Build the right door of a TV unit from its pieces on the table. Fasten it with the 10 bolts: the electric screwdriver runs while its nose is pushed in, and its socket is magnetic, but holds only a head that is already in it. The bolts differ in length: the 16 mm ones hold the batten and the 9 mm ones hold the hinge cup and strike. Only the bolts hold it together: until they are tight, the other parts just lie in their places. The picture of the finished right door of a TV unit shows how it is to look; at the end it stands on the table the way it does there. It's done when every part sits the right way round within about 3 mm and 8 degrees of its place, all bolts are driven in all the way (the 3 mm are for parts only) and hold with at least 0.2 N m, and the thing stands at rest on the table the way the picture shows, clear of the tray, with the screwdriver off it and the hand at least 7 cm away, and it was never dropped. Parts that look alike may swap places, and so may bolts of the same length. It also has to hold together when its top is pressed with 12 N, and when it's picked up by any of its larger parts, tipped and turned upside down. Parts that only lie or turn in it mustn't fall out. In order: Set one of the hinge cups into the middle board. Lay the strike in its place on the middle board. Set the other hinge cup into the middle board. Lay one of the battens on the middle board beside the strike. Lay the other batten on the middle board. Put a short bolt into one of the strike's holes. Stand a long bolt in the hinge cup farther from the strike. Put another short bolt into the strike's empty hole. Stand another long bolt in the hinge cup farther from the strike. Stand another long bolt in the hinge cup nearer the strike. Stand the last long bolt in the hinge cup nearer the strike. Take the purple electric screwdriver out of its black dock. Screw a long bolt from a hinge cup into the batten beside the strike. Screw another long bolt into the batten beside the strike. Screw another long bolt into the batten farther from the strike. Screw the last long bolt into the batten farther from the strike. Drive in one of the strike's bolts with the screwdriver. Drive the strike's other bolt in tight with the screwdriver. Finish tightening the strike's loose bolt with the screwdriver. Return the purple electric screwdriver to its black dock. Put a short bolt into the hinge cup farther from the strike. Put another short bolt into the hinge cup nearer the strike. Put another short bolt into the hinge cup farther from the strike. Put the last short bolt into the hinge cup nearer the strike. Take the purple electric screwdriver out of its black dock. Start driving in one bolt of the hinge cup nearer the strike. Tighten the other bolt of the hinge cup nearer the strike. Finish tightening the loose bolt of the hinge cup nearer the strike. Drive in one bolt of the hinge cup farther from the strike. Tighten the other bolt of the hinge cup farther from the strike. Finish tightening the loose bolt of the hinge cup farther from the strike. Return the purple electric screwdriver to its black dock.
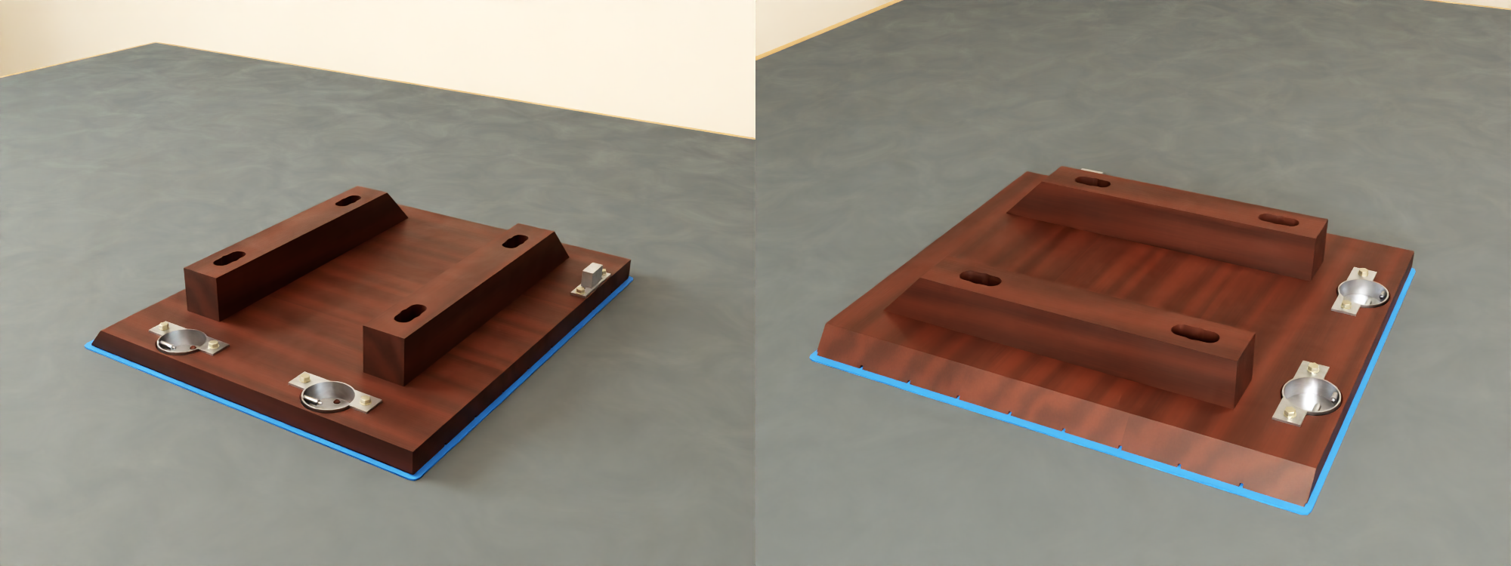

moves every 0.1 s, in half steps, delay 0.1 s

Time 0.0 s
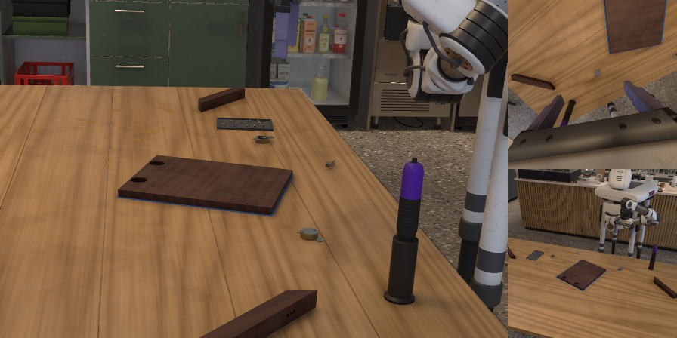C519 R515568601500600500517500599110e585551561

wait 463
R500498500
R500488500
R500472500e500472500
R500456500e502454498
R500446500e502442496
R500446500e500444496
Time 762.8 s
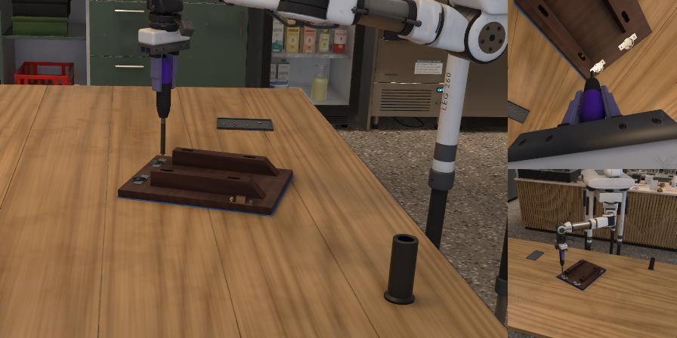C519 R456608692500600501437501422031e524548633

hold
hold
hold
hold
hold
hold
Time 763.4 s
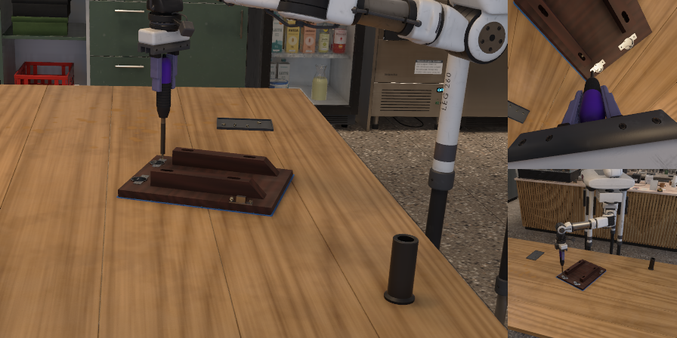C519 R456608692500600501437501422031e524548633

hold
hold
hold
hold
hold
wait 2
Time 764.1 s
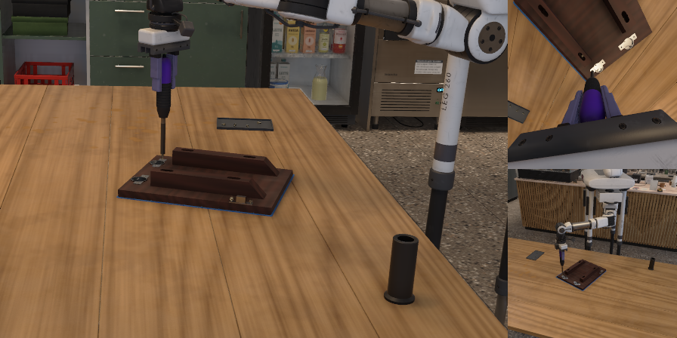C519 R456608692500600501437501422031e524548633

hold
hold
hold
hold
hold
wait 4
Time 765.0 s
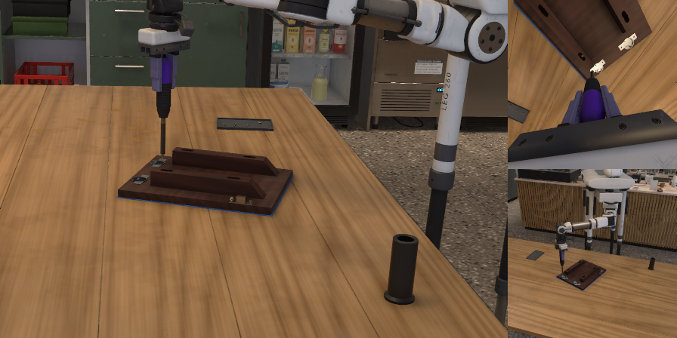C519 R456608692500600501437501422031e524548633

hold
hold
hold
hold
hold
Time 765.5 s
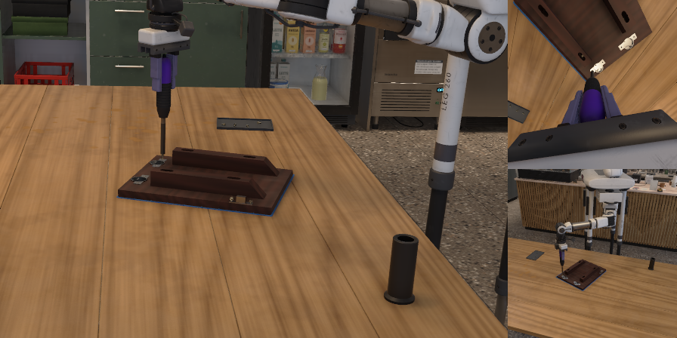C519 R456608692500600501437501422031e524548633

R500500500
R500492498500506498500
R500486498500514498500
R500486498500526500500
R500490500500534502500
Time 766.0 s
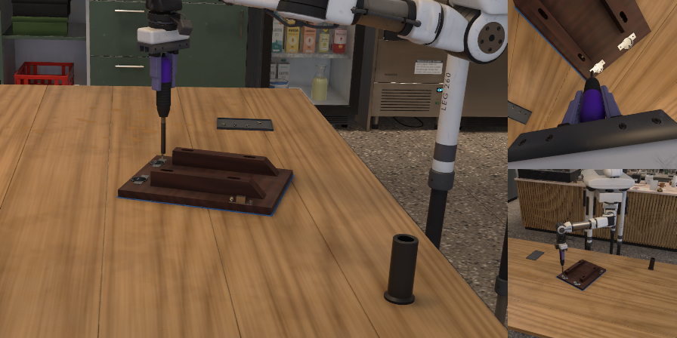C519 R456607692501600501434501425031e524548633

R498494500500538500500
R498494500500538500500
R500494500500540500500
R500494500500540500500
R500494500500538500500
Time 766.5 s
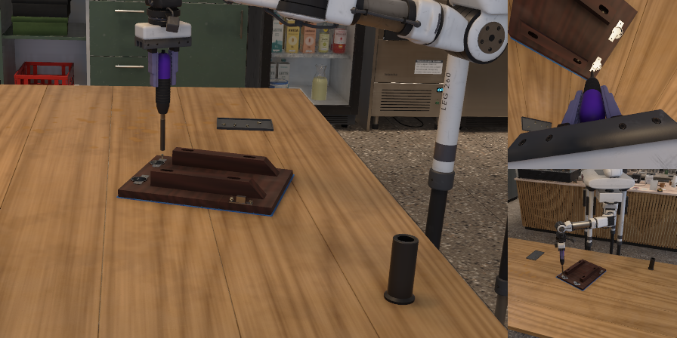C519 R456605692501600500413501451031e524548633

R498494502500538500500
R498494502500538500500
R500494502500538500500
R500494500500538500500
R500492500500538500500
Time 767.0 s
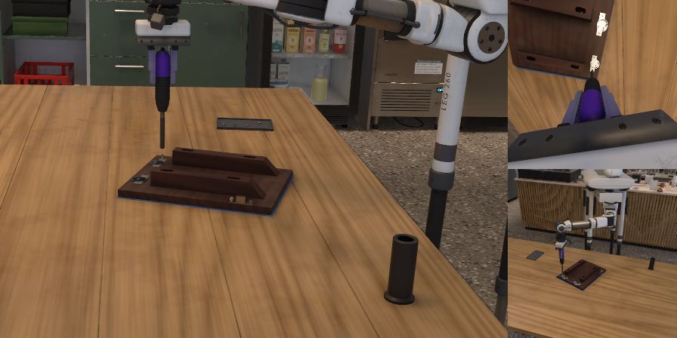C519 R456604692501600500401501483031e524548634

R500494500500538500500
R500494500500540500500
R500494500500540500500
R500494502500538500500
R500494502500538500500
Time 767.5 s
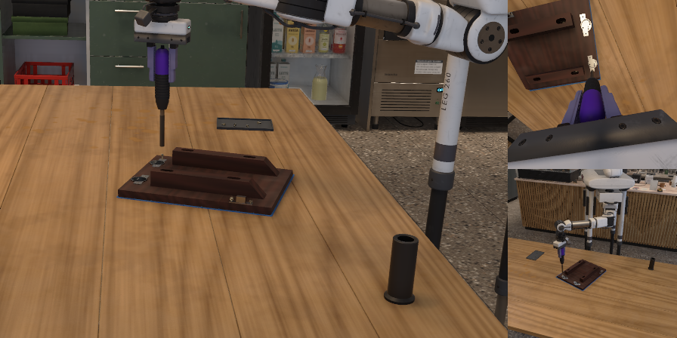C519 R455603692501600500402501519031e524548634

R500494502500538500500
R498494500500538500500
R498494500500538500500
R500494500500538500500
R502494500500538500500
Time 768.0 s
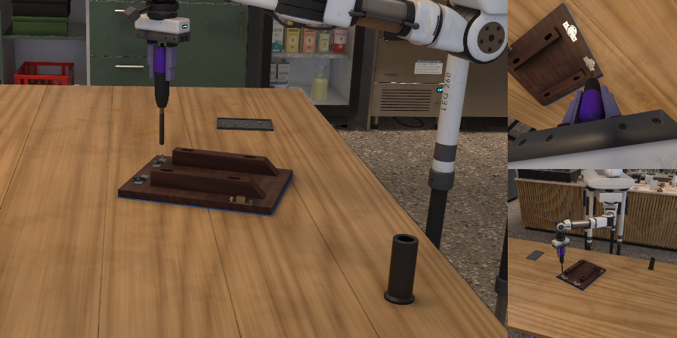C519 R455602692501600500414501551031e524549635

R500494500500538500500
R498494500500538500500
R498494502500538500500
R500494500500538500500
R500496498500538500500
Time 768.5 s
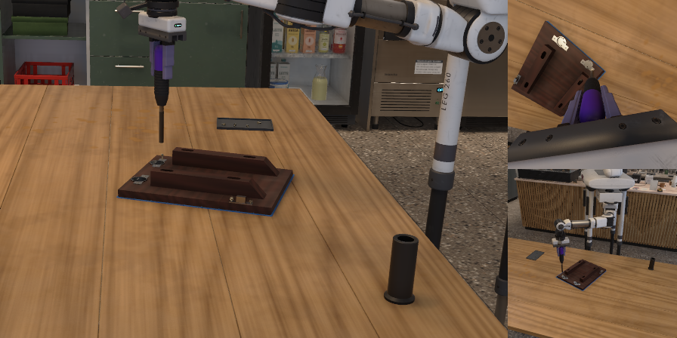C519 R455601692501600500437501578031e524549635

R500496498500538500500
R500494500500538500500
R498494500500540500500
R498496500500540500500
R500498500500538500500
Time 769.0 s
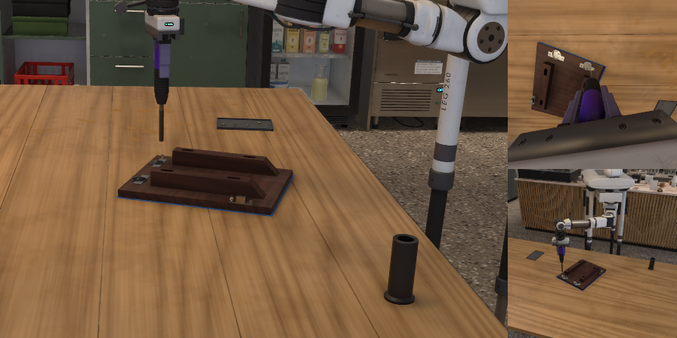C519 R454600692501600500468500595031e524549635

R500500500500538500500
R500502498500534500500
R498508498500526500500
R498512498500516500500
hold
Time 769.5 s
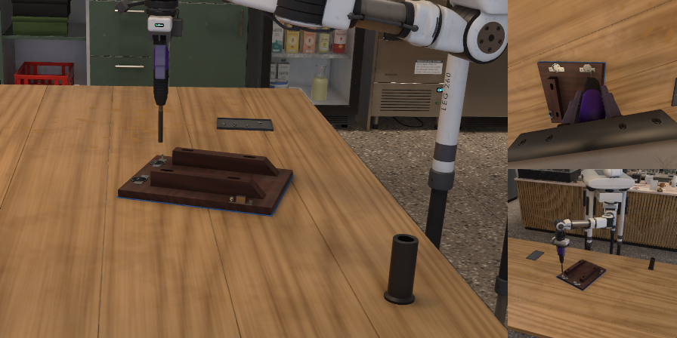C519 R454601692500600500499500600031e523550635

R500502500
hold
hold
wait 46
R500502498502500500500
R498508492506500496500
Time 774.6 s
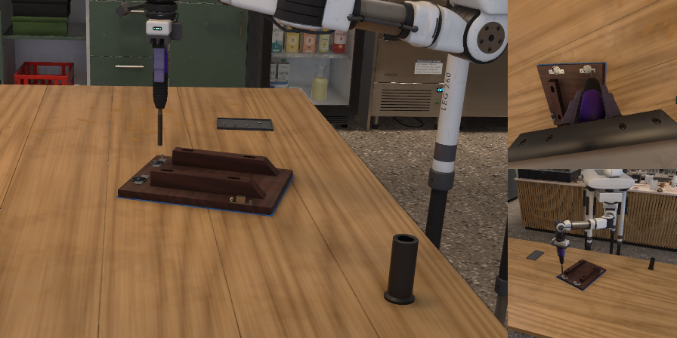C519 R454603692501600500502500600031e523551635

R498516488508500492500
R498520490508500492500
R498516494504500494500
R498508498
hold
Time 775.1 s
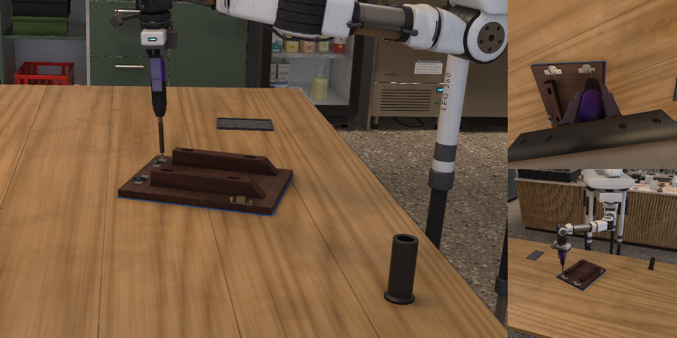C519 R453607690506600505501495600031e523555634

hold
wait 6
R500502500
hold
R500502502
R500500502
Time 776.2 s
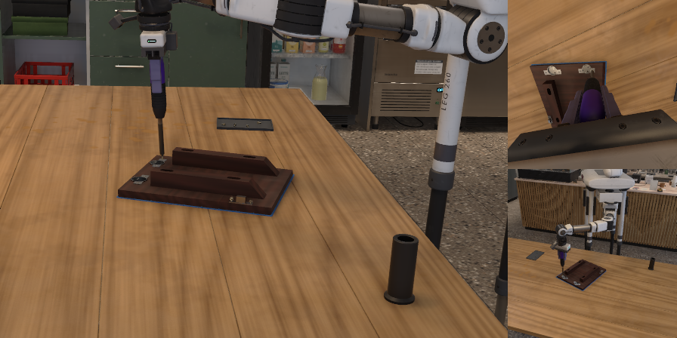C519 R453608690506600505501495600031e523555635

R500500502
hold
R500500500
R500502500500496500500
R502502500500488500500
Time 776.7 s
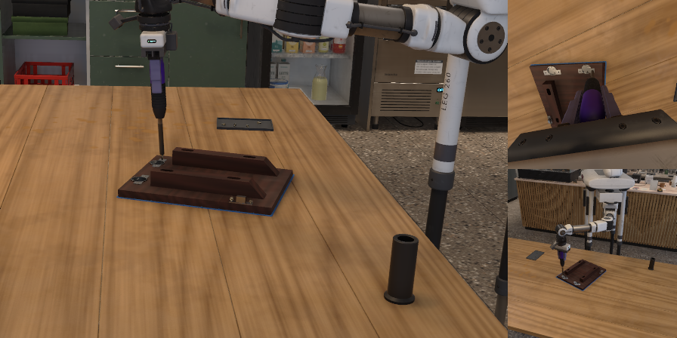C519 R453608690506600505501495600031e523555635

R502502500500476498500
R500502500498462498500
R500502500496450496500
R500504500496440496500
R500504500496432496500
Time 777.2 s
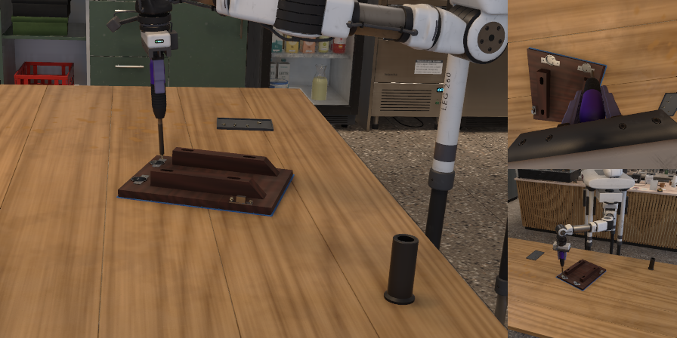C519 R453608690506600505470497595031e523555634

R500504498496424494500
R500500498494418494500
R500500498494416496500
R504500502494430498500
R508500506494454502500
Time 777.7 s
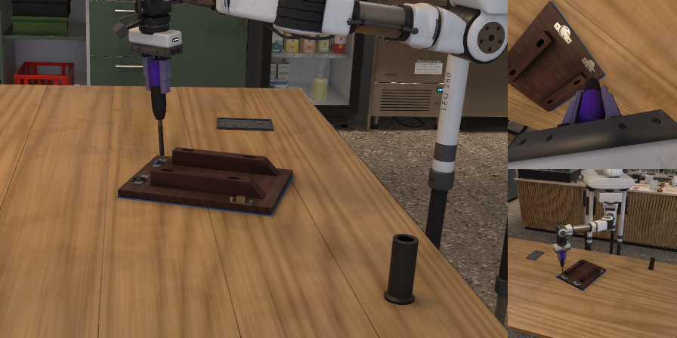C519 R453608690506600505415502553031e523554635

R510500510492470506500
R512500510492476508500
R508500508494462504500
R504500502496442502500
R502500500498428500500
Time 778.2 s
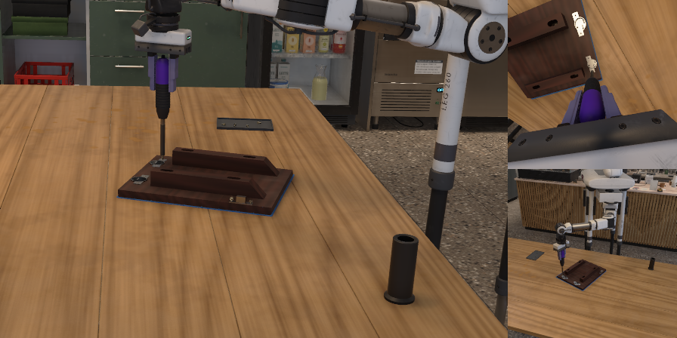C519 R456608692501600500402501521031e524551633

R502498500500424500500
R502498500500442500500
hold
R500498500500494498500
hold
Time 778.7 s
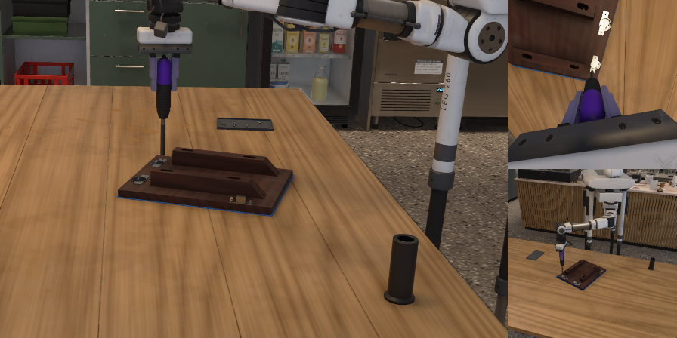C519 R456608692500600500403500476031e524550633

hold
hold
hold
hold
hold
hold
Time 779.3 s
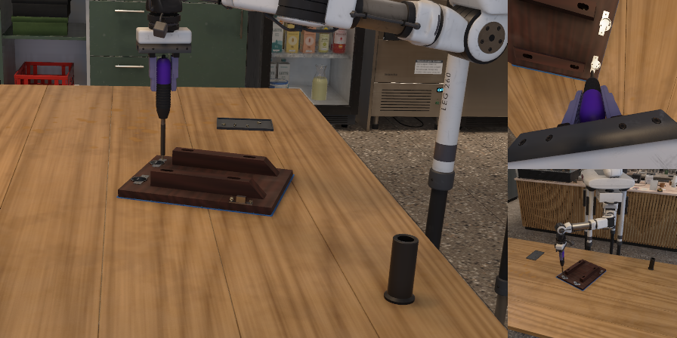C519 R456608692501600500403501476031e524550633

hold
hold
hold
hold
hold
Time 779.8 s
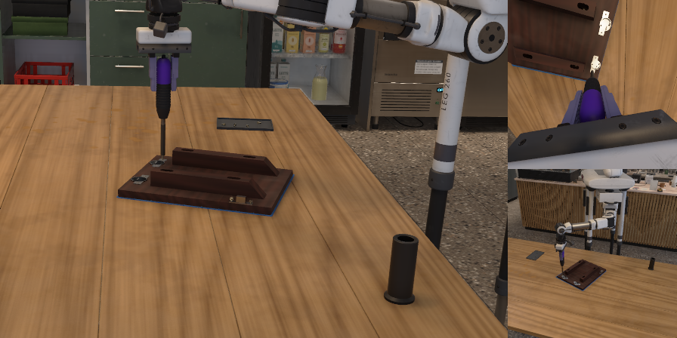C519 R456608692501600500403501476031e524550633

hold
R500498500500496500500
R500498500500482500500
R502498498500468498500
R502498500500462498500
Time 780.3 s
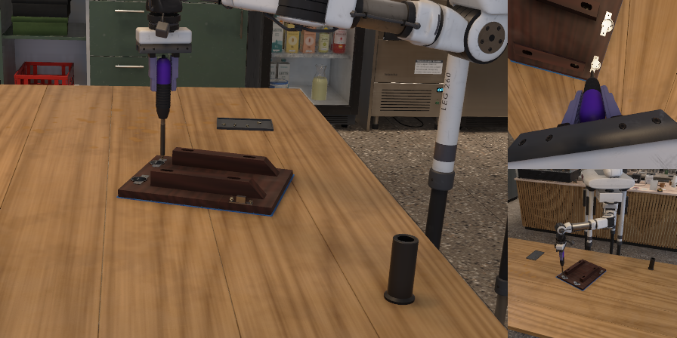C519 R456608692500600500405500468031e524550633

R502498500500460500500
R502498500500462500500
R500496500500462500500
R500496500500462500500
R500496500500462500500
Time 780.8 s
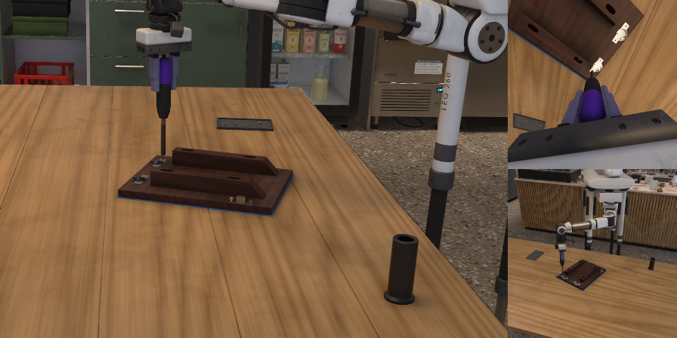C519 R456608692500600500422501437031e524549633

R502496500500466500500
R500494500500472498500
R500494500500482498500
R500494502500488500500
R502494500
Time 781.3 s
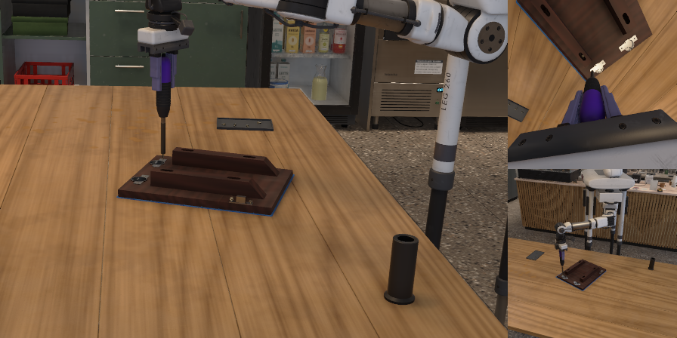C519 R456607692501600500440501420031e524548633

R502490500
R502478500500502500500
R508464500500508500500
R524450495500520500500
R540444489500532500500
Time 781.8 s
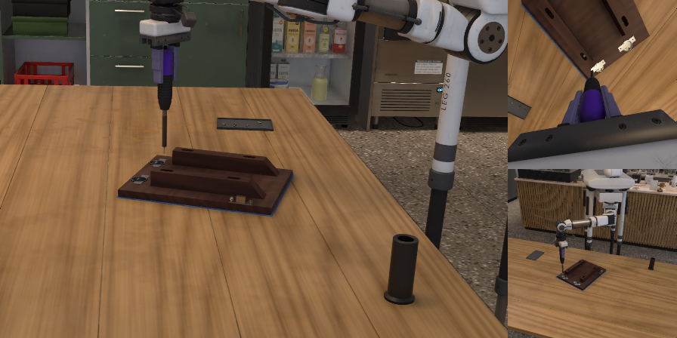C519 R458602692501600500438501421031e525546633

R548440487500538500500
R550440487500538500500
R550442489500540500500
R550448489500540500500
R548456487500540498500
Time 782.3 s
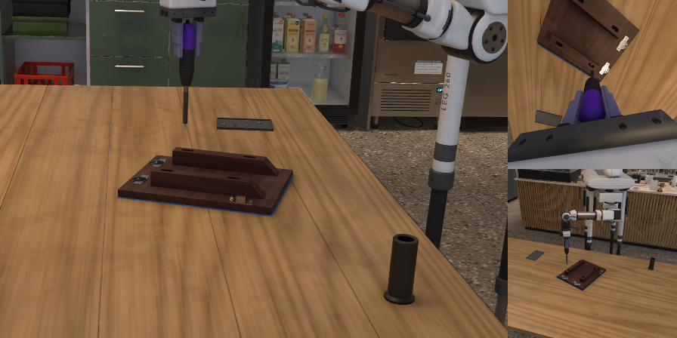C519 R470587689500600500415500447031e530538624

R548466485500538498500
R548478485500538500500
R550488485500540500500
R550498483500540498500
R552506485500540498500
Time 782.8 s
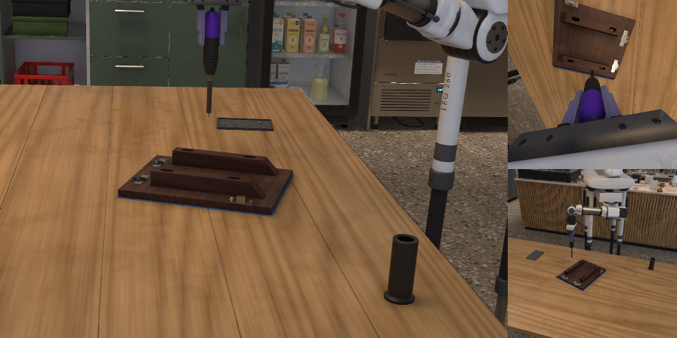C519 R482581685500600500402500480031e536534615

R552518485500538500500
R550526485500538500500
R550534485500540498500
R548538487500540498500
R548542487500538498500
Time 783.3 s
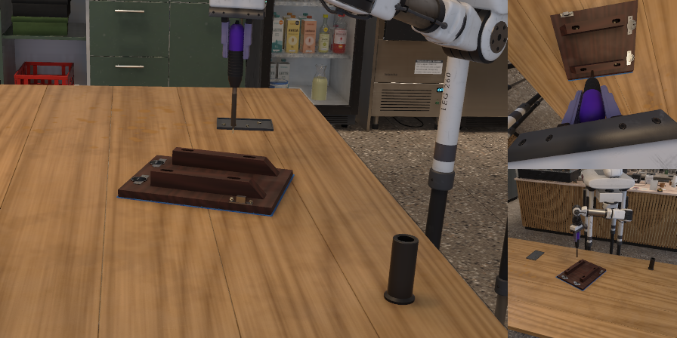C519 R496588681500600500401500516031e541538605

R542542489500532500500
R528536495500522500500
R514526500
R504512500500504498500
hold
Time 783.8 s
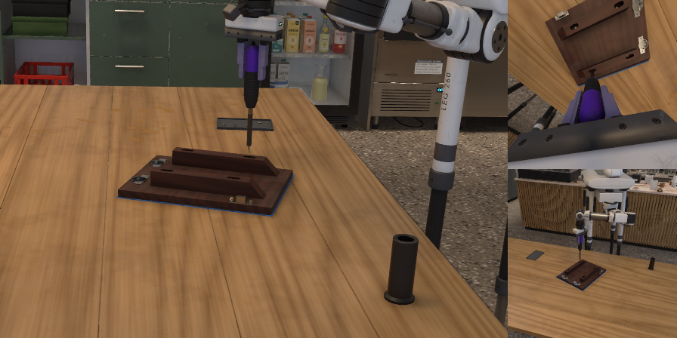C519 R503597679501600500406500535031e544544599

R500498500
hold
hold
hold
hold
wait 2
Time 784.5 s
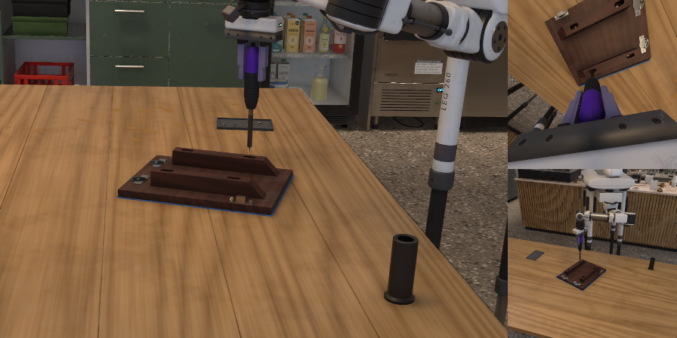C519 R503597679501600500407501536031e544545599

hold
hold
hold
hold
hold
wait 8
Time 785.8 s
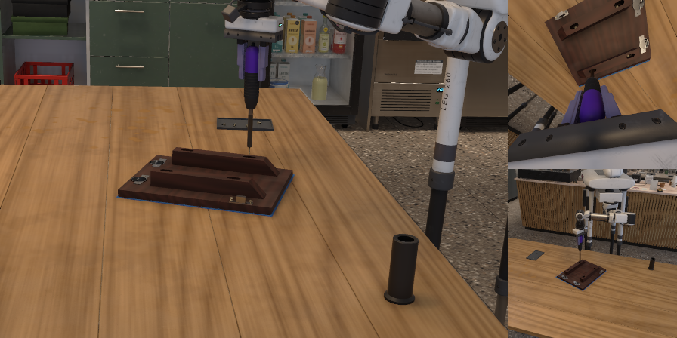C519 R503597679501600500407501536031e544545599

hold
hold
hold
hold
hold
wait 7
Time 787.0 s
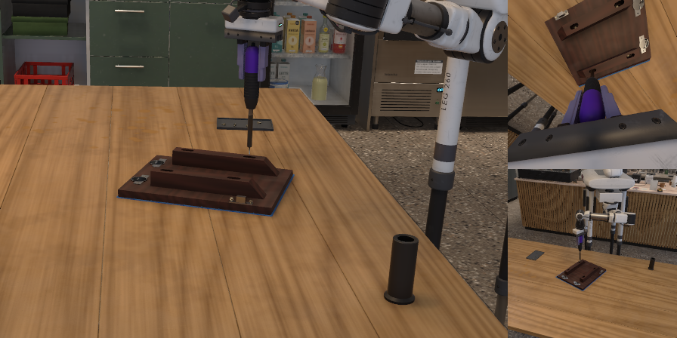C519 R503597679501600500407501536031e544545599

hold
hold
hold
hold
hold
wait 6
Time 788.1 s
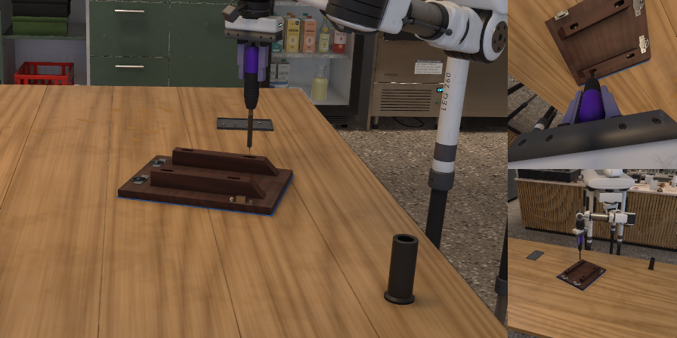C519 R503597679501600500407501536031e544545599

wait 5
R500500500
R502502504
R502506508
R502508506
R500508502
